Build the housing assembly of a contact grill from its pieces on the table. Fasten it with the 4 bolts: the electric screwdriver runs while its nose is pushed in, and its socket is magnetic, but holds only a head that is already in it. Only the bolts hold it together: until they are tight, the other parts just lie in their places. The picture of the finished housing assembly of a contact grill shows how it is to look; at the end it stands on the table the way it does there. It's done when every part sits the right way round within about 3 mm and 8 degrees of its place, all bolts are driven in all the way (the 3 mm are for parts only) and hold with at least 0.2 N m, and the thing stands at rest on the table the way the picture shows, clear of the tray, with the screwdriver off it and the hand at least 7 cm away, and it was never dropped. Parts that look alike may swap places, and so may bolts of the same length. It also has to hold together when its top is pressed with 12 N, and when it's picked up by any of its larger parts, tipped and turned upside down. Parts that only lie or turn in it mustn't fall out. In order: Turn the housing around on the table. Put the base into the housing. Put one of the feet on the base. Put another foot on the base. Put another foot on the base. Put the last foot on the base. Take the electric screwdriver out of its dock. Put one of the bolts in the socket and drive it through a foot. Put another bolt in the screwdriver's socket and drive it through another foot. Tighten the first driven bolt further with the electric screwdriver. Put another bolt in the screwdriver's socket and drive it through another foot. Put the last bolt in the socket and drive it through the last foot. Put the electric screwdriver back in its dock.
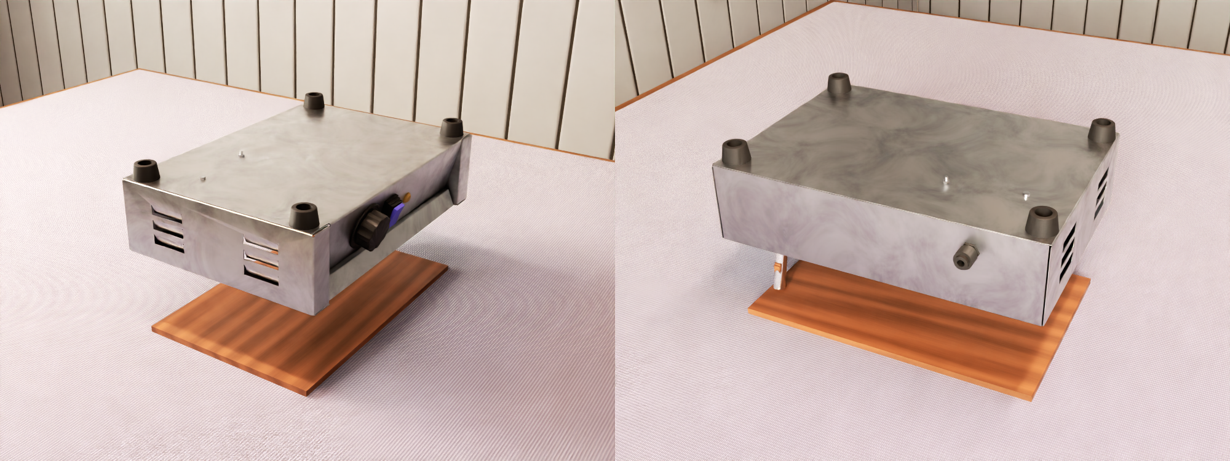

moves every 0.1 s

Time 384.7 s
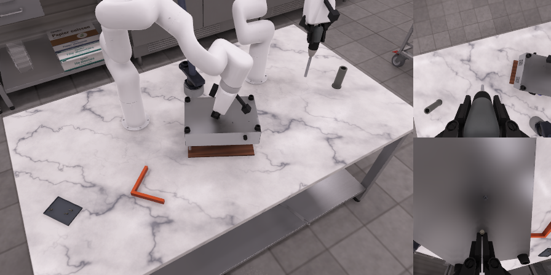C549 R508718471474596507471500404002e431623500 L598659508509595469403500474036e550631621

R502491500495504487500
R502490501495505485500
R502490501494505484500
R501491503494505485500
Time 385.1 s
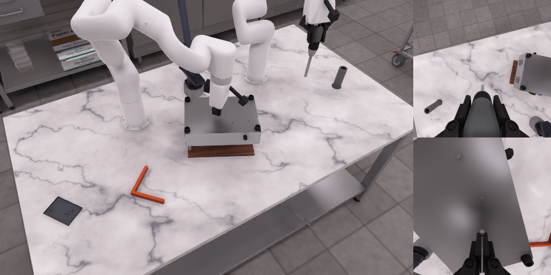C549 R509714471496600501464499407002e412623490 L598659508509595469403500474036e550631621

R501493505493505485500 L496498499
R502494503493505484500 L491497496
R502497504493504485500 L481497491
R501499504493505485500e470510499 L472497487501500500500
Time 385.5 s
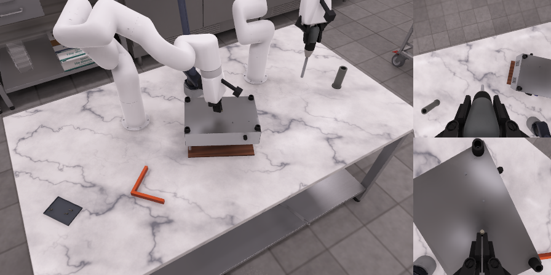C549 R510712473516598492458499409002e397627487 L594658506509595469404500474036e550631620

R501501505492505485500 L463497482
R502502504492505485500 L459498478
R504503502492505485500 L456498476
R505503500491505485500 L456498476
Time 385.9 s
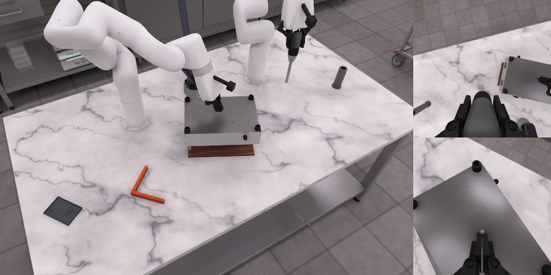C549 R511713474536591479451499413002e388630491 L577657497509595470404501474036e550629616

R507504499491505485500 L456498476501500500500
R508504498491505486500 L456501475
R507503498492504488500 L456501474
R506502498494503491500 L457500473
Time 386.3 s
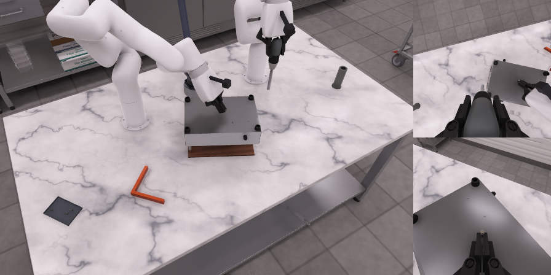C549 R514714474552578465445499416002e389628501 L558658486509595471404501473036e551626607

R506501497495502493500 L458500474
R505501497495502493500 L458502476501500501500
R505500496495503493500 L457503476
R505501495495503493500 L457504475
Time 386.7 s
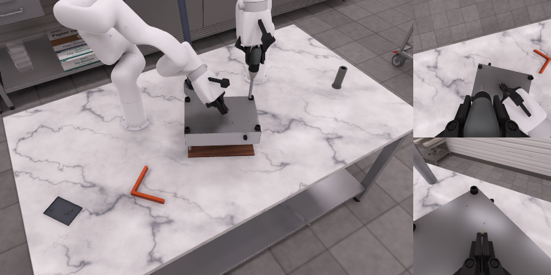C549 R516715472559568457442499419002e395626508 L537659473509596473404501473036e553623594

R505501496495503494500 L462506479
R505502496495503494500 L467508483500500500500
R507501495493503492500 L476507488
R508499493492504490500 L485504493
